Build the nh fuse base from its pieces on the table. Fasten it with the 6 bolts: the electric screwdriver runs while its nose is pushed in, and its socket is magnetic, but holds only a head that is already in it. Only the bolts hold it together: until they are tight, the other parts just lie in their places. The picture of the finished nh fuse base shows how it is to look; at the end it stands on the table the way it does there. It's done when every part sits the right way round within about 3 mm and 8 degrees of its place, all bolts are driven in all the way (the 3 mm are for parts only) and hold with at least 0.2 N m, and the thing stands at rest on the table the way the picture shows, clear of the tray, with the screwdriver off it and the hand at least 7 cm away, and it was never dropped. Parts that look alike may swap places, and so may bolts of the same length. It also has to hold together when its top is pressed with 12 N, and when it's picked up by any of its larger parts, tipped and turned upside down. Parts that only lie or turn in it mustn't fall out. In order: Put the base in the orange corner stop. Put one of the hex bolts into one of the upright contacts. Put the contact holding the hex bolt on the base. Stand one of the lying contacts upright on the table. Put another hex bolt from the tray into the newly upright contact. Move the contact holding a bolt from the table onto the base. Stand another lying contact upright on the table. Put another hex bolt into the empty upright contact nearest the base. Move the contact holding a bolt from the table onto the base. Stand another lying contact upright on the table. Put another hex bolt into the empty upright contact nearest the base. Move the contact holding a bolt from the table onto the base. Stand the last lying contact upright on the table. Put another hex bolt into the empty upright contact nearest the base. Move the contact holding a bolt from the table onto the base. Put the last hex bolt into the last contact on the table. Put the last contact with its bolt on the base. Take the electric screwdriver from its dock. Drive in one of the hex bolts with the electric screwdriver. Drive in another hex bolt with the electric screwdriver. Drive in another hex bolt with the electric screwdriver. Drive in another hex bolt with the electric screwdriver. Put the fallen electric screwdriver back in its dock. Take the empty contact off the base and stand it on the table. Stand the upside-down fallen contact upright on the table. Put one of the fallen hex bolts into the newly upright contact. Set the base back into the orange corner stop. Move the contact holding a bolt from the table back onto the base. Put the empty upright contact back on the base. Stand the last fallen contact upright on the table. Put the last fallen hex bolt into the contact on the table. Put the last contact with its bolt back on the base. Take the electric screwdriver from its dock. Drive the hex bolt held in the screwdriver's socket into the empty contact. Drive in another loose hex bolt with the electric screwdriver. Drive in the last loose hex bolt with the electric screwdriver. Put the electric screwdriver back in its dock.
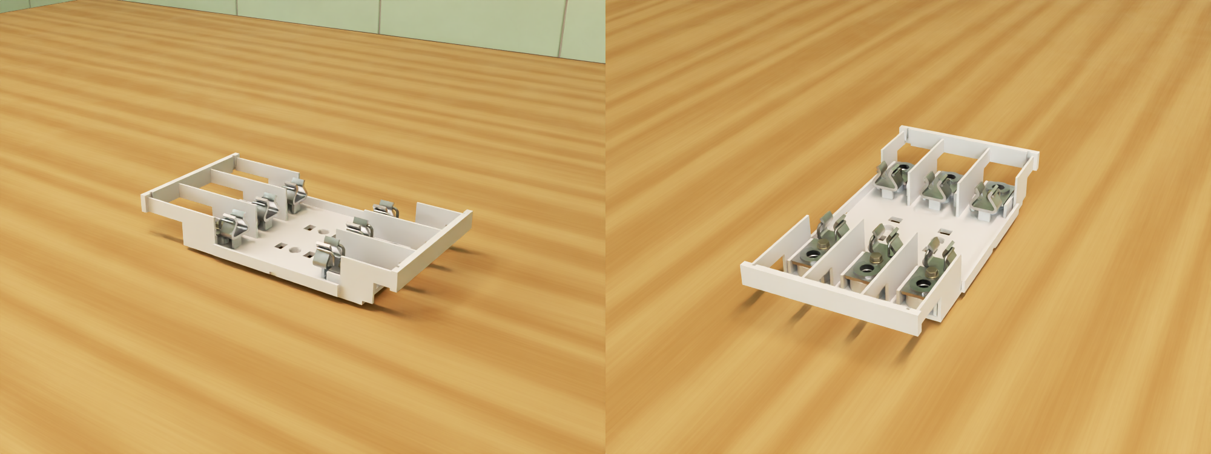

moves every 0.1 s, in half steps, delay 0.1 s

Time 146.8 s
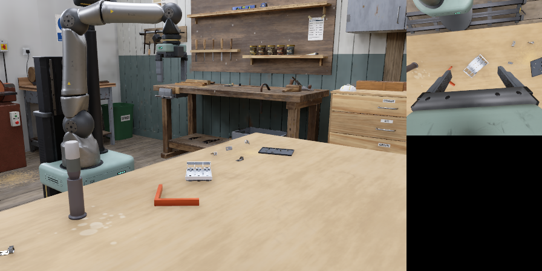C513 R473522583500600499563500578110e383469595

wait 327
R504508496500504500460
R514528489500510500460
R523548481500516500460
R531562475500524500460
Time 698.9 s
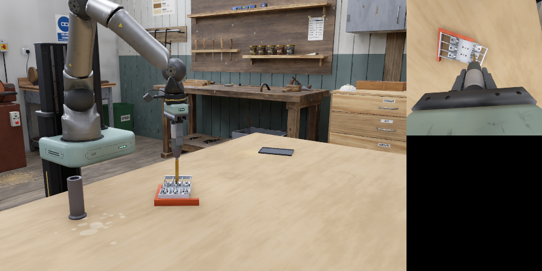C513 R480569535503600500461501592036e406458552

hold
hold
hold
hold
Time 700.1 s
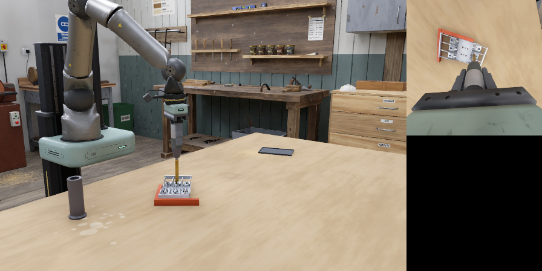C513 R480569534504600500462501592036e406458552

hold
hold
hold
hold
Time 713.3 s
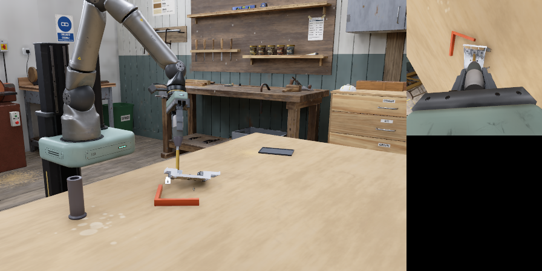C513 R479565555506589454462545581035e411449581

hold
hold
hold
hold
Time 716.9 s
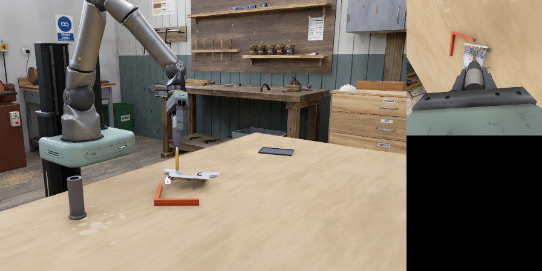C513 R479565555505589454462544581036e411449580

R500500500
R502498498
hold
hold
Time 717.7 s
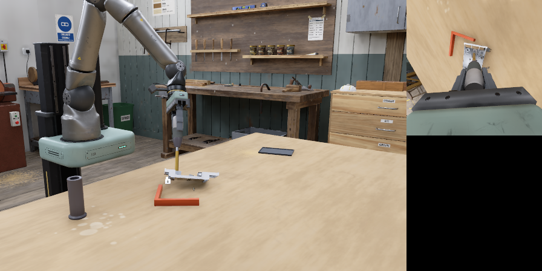C513 R479565555505589454462544581036e411450580

hold
hold
hold
hold
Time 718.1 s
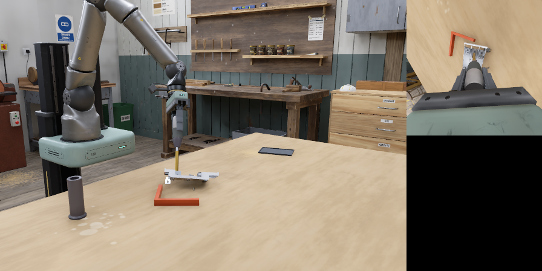C513 R479565555505589454462544581036e411450580

hold
hold
hold
hold
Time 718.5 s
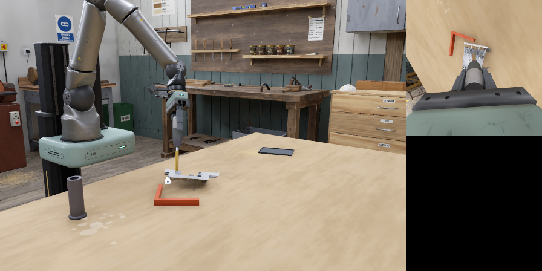C513 R479565555505589454462544581036e411449580

hold
hold
hold
hold
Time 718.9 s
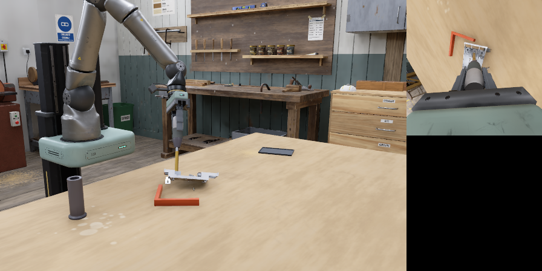C513 R479565555505589454462544581035e411449580

hold
hold
hold
hold
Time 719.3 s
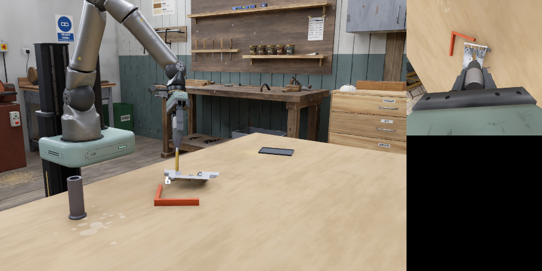C513 R479565555505589454462544581036e411449580

hold
hold
hold
hold
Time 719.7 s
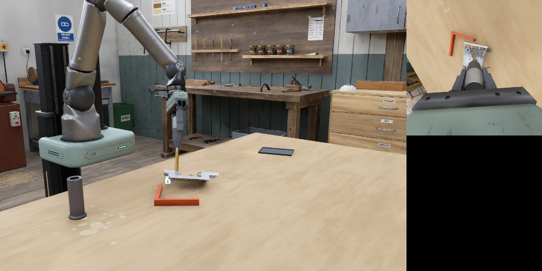C513 R479565555505589455462544582036e411450580

hold
hold
hold
hold
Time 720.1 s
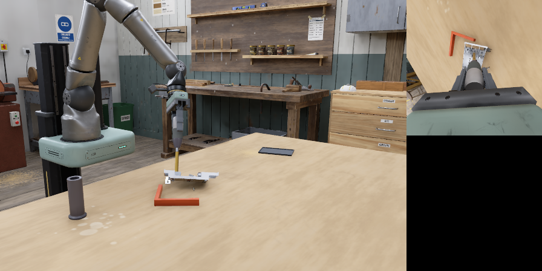C513 R479565555506589454462544581036e411449580

hold
hold
hold
hold
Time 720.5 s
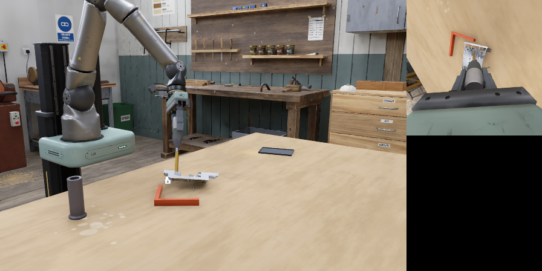C513 R479565555505589454462544581036e411449580

hold
hold
hold
hold
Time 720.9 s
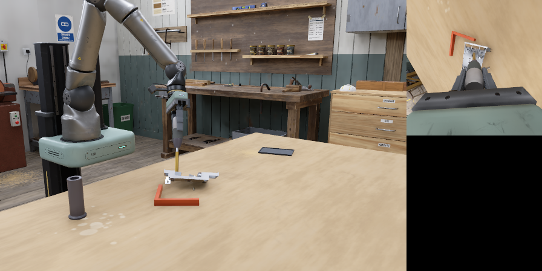C513 R479565555506589454462545581036e411449581

hold
hold
hold
hold
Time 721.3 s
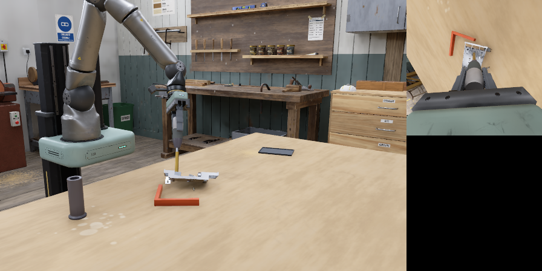C513 R479565555506589454462544581036e411449580

hold
hold
hold
hold
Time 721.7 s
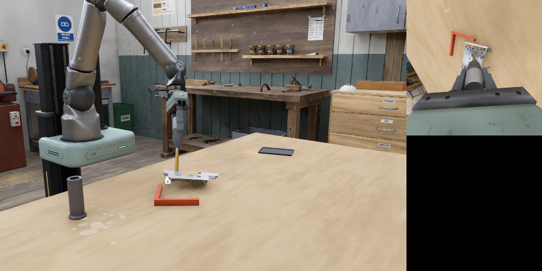C513 R479565555505589454462544581036e411450580

hold
hold
hold
hold
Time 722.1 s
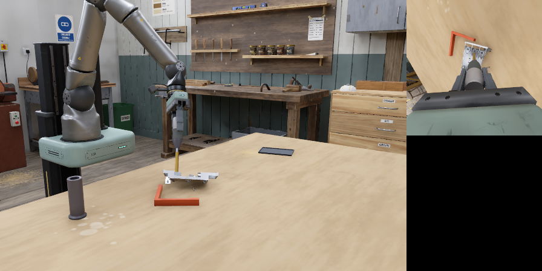C513 R479565555505589455462544582036e411450580

hold
hold
hold
hold
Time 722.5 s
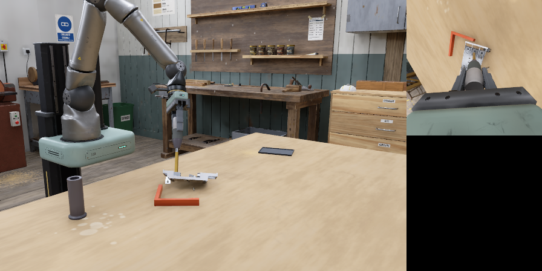C513 R479565555505589455462543582035e411450580

hold
hold
hold
R500498500496498496500
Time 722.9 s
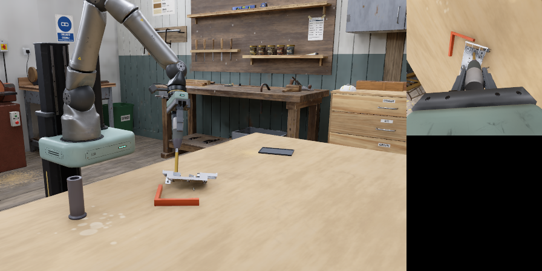C513 R479565555504589455462543582036e411450580

hold
hold
hold
R500496500500500502500
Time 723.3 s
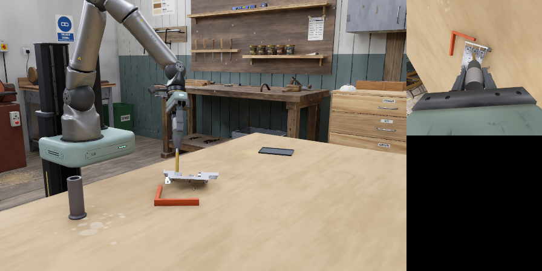C513 R479565555506588454462545581036e411449581

R500498500
hold
hold
hold
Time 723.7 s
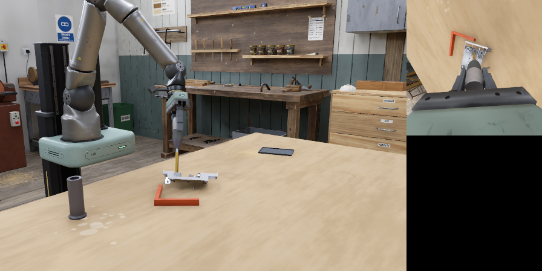C513 R479565555505589454462544581036e411450580

hold
hold
hold
hold
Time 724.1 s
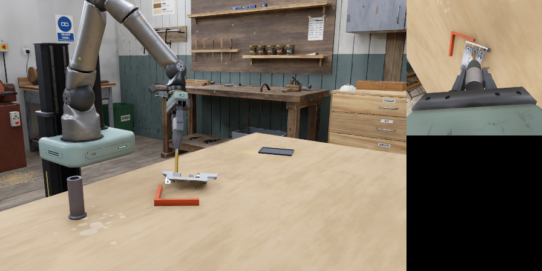C513 R479565555505589454462544581036e411450580

hold
hold
R500498502500500500500
hold
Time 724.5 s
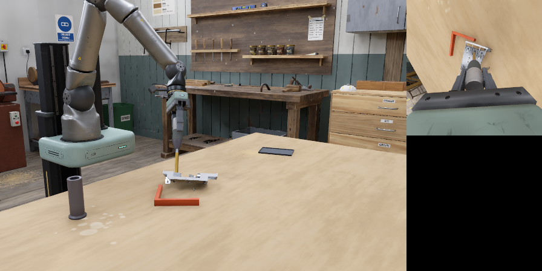C513 R479565555505589454462544581036e411450580

hold
R500496500
hold
hold
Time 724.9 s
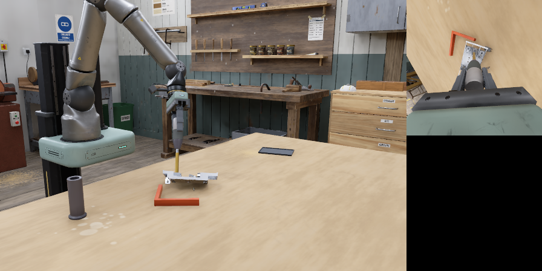C513 R479565555506589454462545581036e411449581

hold
hold
hold
hold
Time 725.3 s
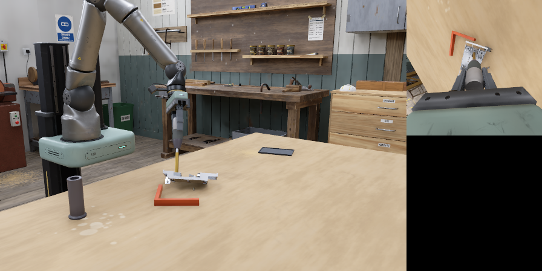C513 R479565555506589454462545581036e411449581

hold
hold
hold
hold
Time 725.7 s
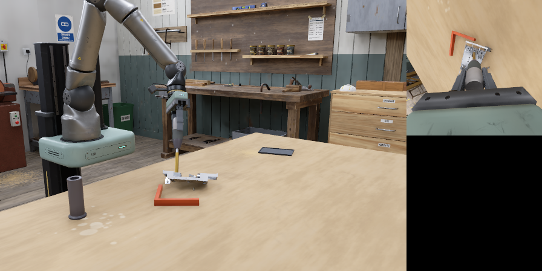C513 R479565555506589454462545581036e411449581

hold
R500498500
hold
hold
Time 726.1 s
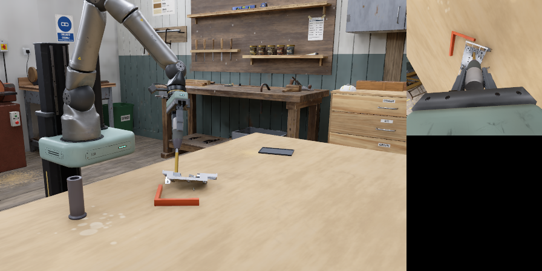C513 R479565555506589454462544581036e411449580

R500498500500502502500
R500498500
hold
R498498500498498498500
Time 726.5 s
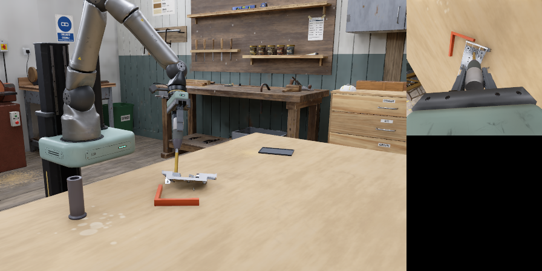C513 R479565555504589454462544582036e411450580

hold
hold
hold
hold
